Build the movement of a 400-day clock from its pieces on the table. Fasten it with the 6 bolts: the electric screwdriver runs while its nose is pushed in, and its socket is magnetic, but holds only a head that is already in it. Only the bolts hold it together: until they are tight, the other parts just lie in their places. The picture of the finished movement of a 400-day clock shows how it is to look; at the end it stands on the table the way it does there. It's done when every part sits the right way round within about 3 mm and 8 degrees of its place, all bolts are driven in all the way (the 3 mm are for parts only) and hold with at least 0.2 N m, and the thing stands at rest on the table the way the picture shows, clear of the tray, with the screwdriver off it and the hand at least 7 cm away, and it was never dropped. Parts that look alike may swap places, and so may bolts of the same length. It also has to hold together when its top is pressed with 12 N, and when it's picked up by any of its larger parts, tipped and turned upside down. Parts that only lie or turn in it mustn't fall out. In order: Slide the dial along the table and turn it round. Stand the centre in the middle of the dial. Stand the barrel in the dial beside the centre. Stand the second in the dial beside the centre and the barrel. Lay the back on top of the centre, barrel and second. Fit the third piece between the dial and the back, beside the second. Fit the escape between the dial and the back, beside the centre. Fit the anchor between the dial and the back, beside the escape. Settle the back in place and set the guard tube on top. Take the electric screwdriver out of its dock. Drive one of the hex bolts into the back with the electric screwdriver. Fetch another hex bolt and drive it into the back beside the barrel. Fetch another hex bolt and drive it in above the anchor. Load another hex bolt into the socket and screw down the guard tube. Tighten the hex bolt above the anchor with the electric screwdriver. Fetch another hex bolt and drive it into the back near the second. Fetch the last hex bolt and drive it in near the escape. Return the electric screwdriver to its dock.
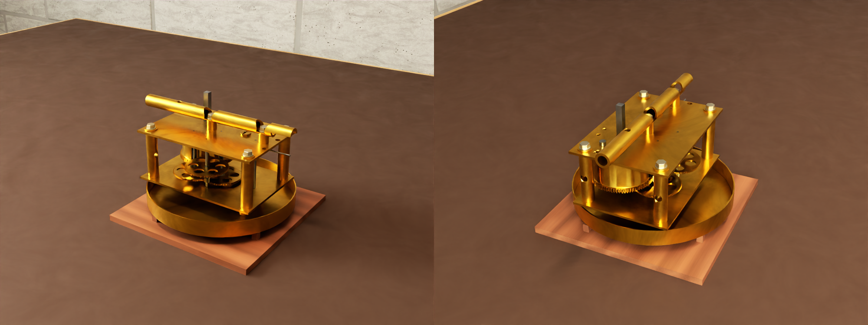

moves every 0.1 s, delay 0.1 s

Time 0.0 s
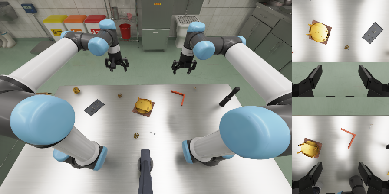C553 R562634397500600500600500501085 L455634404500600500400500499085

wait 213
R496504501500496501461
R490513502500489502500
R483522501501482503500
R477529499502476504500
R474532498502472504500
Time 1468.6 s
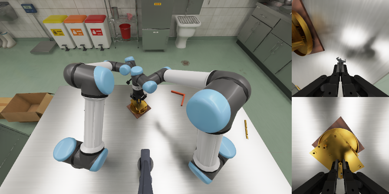C553 R488690378500599488600499499009 L488708425528589465473543586001

L500503500
hold
hold
hold
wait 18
L500501500500500500514
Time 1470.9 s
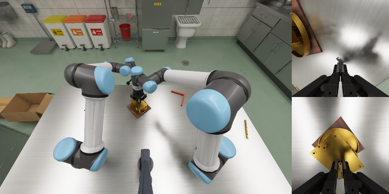C553 R488690378500599488600499499009 L488710425528589465473542586001

L500501500500500500503
L500500500
hold
hold
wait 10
L499499500
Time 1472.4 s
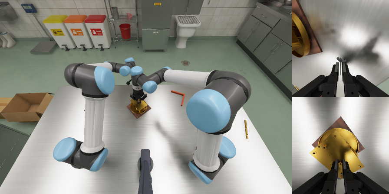C553 R488690378500599488600499499009 L488710425528589465473542586008

L498496502
L498491504
L497486505
L495483506
L494481507
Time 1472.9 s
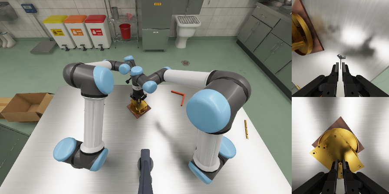C553 R488690378500599488600499499009 L487705427528589465473542586008

L495483507
L495486505
L496490504
L498495502
hold
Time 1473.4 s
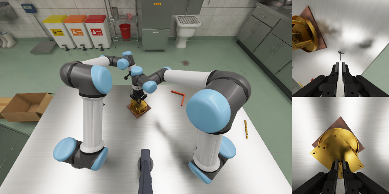C553 R488690378500599488600499499009 L485698430528589465473542587008

L500500500
hold
hold
hold
hold
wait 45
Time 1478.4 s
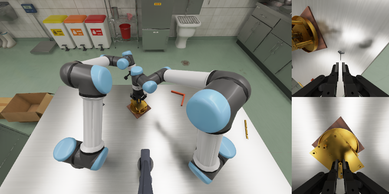C553 R488690378500599488600499499009 L484698430528589465473542586008

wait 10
L500499500
L500490501
L498481501
L491485493494493500500
L484498481486486500520
L482508474481482499500
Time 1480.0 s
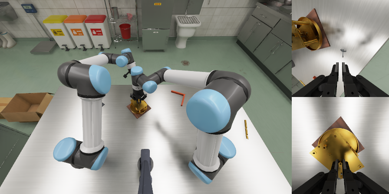C553 R488690378500599488600499499009 L483692429529588463470545584008

L484512473479480499500
L485513473478479500500
L486511473478480501500
L487508474478481501500
L488506476478481501500
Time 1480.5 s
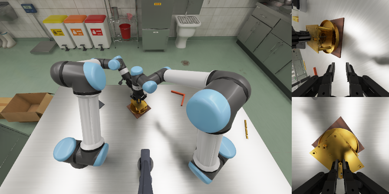C553 R488690378500599488600499499009 L474698415546571447445570546028

L489504478478481501500
L490503479477481501500
L491502479477481501500
L492501480477482501500
L492500482477483501500
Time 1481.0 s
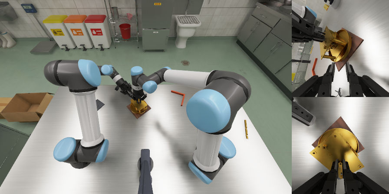C553 R488690378500599488600499499009 L468700402565549442436576492028

L492499483477483501500
L493497486477483501500
L494496487476483501500
L494496488476484500500
L494496490476484500500
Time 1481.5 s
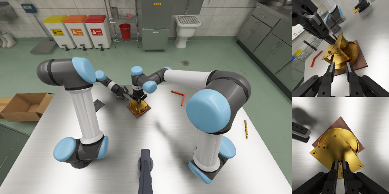C553 R488690378500599488600499499009 L465699394583526450445560441028

L494496492476485500500
L494496492475485500500
L494497493475485500500
L495497494476486499500
L500499495479488499500
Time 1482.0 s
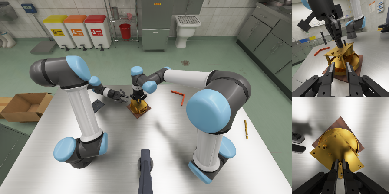C553 R488690378500599488600499499009 L461697389595508469468524408028

L507503495483491499500
L511505495490494499500
L511505496
L509504498
L508503499
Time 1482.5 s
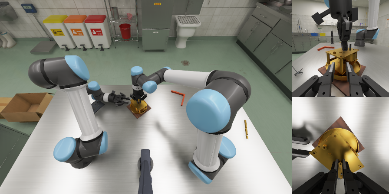C553 R488690378500599488600499499009 L464698386598500482482500402028

L504502499
hold
hold
hold
hold
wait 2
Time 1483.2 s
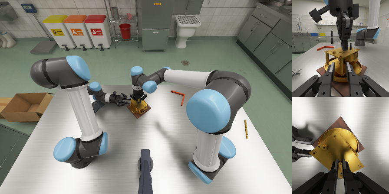C553 R488690378500599488600499499009 L466699386598500482482500402028

hold
hold
hold
hold
hold
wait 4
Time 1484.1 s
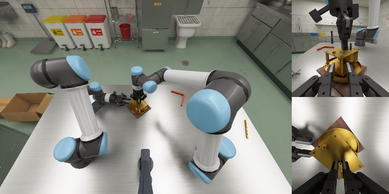C553 R488690378500599488600499499009 L466699386598500482482500402028

hold
hold
hold
hold
hold
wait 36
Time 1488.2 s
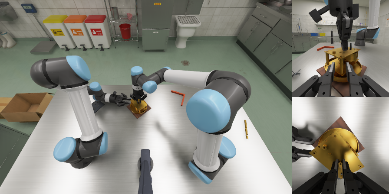C553 R488690378500599488600499499009 L466699386598500482482500402028

hold
hold
hold
hold
hold
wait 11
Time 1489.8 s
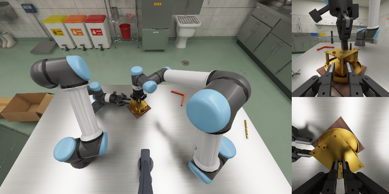C553 R488690378500599488600499499009 L466699386598500482482500402028

hold
hold
hold
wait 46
L501500500
L504500500
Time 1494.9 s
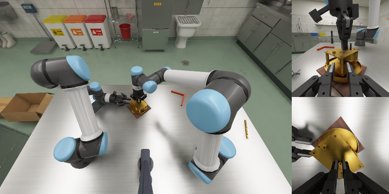C553 R488690378500599488600499499009 L466699386598500482482500402028

L507500499
L510501498
L511501498
L511500498
L511500498
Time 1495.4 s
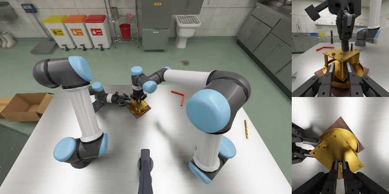C553 R488690378500599488600499499009 L471699385598500482482500402028

L511500498500500501500
L511501499
L510500499
L508500498
L506500498
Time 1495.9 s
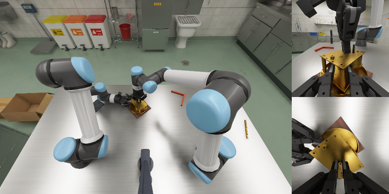C553 R488690378500599488600499499009 L477699384598501482482500402028

L505501499
hold
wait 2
L500500499
hold
L500500500
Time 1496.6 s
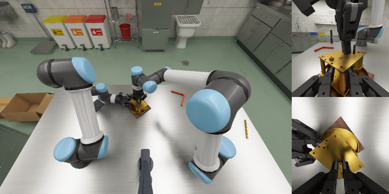C553 R488690378500599488600499499009 L478699384598501482482500402028

hold
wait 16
L500500500500500500492
hold
hold
L500500499500500500497
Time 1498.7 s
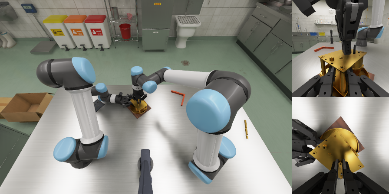C553 R488690378500599488600499499009 L478699384598501482482500402022

hold
hold
hold
hold
hold
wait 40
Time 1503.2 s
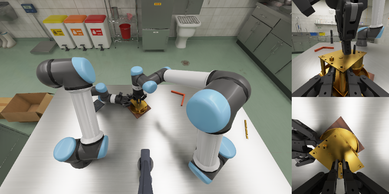C553 R488690378500599488600499499009 L478699384598501482482500402021

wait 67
L501500499500501499500
L502500499
hold
hold
L501500499
hold
hold
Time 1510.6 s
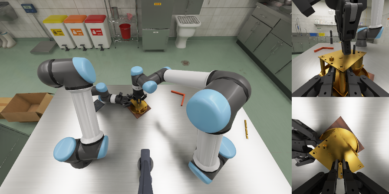C553 R488690377501599488600499499009 L479699384598500481481501402021

hold
hold
hold
hold
hold
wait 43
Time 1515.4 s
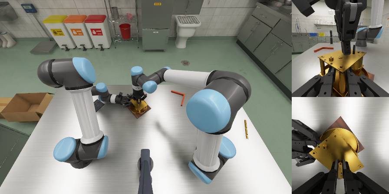C553 R488690378501599488600499499009 L479699384598500481481501402021

hold
hold
hold
hold
L501500499
L502500499
hold
L502500499
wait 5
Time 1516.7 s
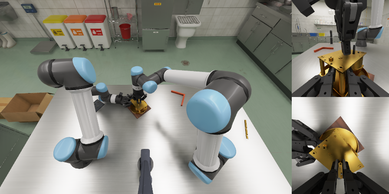C553 R488690377501599488600499499009 L479699384598500481481501402021

hold
hold
hold
hold
hold
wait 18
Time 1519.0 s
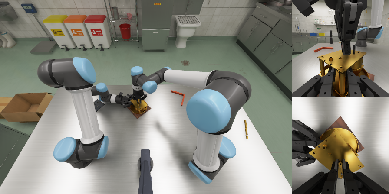C553 R488690377501599488600499499009 L479699384598500481481501402021

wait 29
L502500499501501500500
L503500499
L503500500501501500500
L502500500
hold
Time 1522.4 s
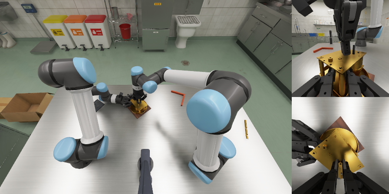C553 R488690378501599488600499499009 L479699383598500480480502402022

hold
hold
hold
hold
hold
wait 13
